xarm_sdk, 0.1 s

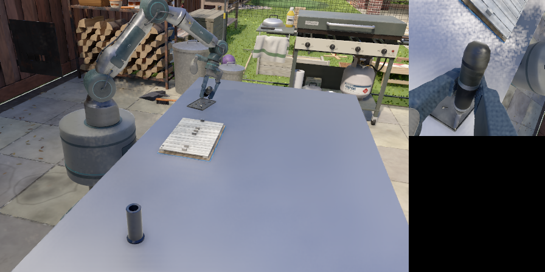R 432 291 75, -18 -40 -90, -92 -25 29, 27. Base. Camera 831 -1269 668, -21 87 -45, 97 26 4
arm.set_servo_cartesian([431.7, 291.2, 74.7, 162.1, -18.7, -68.8])
arm.set_gripper_position(250)
base.move(0.0, 0.0, 0.0)

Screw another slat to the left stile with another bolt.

arm.set_servo_cartesian([433.4, 288.2, 77.3, 162.5, -18.7, -68.9])
arm.set_gripper_position(0)
